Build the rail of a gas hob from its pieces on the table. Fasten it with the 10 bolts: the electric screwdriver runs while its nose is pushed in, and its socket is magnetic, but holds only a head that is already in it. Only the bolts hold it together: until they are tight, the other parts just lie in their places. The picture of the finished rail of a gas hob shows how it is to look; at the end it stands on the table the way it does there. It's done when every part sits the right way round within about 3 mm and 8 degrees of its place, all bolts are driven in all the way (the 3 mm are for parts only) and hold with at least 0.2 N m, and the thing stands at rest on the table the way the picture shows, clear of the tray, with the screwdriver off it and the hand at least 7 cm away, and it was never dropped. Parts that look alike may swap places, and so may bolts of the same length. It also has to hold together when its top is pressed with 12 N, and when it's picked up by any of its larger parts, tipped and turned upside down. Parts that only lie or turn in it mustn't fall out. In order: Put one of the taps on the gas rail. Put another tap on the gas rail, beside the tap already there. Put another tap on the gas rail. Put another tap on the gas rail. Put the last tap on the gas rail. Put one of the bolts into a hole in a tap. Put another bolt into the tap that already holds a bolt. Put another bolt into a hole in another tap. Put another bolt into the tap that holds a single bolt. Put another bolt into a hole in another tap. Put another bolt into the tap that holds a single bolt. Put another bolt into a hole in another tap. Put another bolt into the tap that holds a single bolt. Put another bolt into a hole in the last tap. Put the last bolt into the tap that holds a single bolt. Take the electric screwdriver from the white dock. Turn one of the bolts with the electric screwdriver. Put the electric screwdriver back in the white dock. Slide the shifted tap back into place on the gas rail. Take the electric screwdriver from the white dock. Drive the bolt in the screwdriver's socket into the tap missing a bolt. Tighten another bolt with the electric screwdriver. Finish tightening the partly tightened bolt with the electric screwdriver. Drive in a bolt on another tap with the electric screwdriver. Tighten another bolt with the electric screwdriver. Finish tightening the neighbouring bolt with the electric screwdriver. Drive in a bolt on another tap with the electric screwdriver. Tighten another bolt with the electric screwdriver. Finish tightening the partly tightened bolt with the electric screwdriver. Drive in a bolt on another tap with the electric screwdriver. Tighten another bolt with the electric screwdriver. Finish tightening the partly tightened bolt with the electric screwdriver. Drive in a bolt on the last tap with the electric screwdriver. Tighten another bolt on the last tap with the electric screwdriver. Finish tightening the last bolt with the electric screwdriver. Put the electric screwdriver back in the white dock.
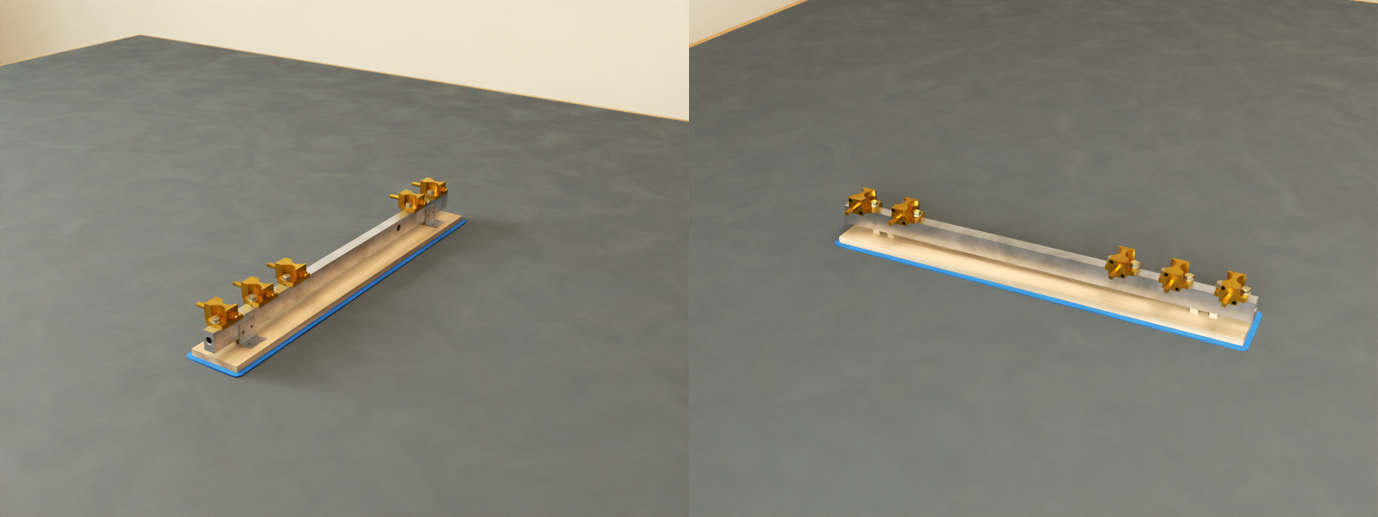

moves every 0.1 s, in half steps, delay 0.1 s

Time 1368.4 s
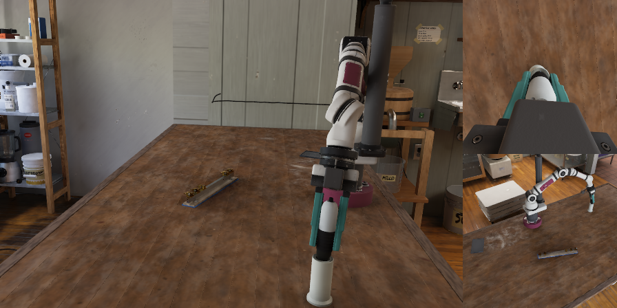C515 R547591428486594470405496531030

hold
hold
R500498500
R500494500
R501490499
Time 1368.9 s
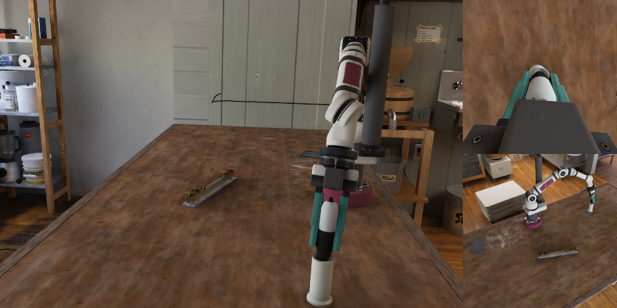C515 R547591428486594470405496531030

R501490499
R499490499
R496490499503500497500
R493490496504500496500
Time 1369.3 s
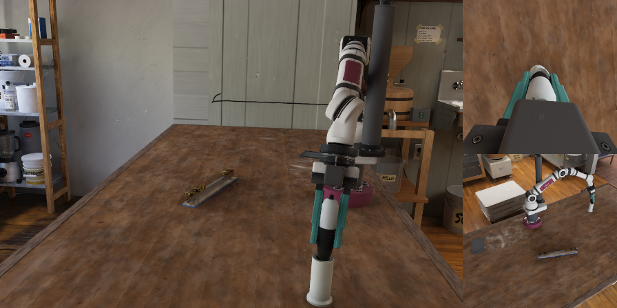C515 R547590428486594470405496531030

R493492493507500493500
R493486493507500493500
R497470494
R500454497
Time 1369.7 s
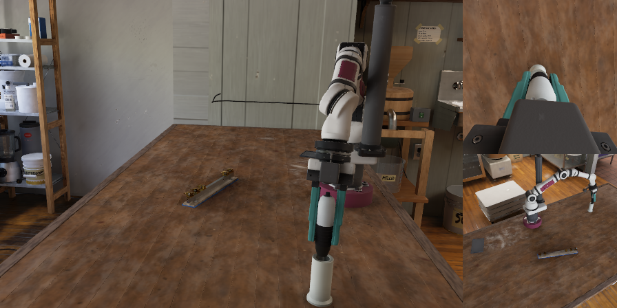C515 R545587427491596474405499531030

R501450501
R501448501
R501448501
R501446501
